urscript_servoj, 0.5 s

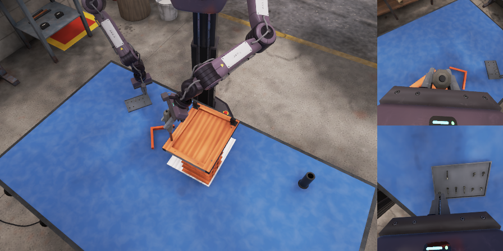R joints 53 54 -120 93 -29 -23 -96, 276 -292 39, -1 0 -100, 61 -79 0, 2. L joints 62 18 -65 62 -56 -13 56, 646 -19 320, 30 -50 -81, -86 -51 0, 29. Torso joints 938. Base. Camera 1208 247 1186, -54 -16 -83, -23 97 -4
servoj([0.9194, 0.9411, -2.0979, 1.6205, -0.5025, -0.4090, -1.6720]) # right
rq_move(250) # right
servoj([1.0903, 0.3136, -1.1389, 1.0838, -0.9783, -0.2289, 0.9810]) # left
rq_move(188) # left
set_torso([0.938])
set_base([0.000, 0.000, 0.0000])

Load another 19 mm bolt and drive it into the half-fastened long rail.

servoj([0.9241, 0.9460, -2.0966, 1.6278, -0.5082, -0.4100, -1.6706]) # right
rq_move(244) # right
servoj([1.0859, 0.3122, -1.1434, 1.0748, -0.9707, -0.2201, 0.9630]) # left
rq_move(255) # left
set_base([0.000, 0.000, -0.0003])
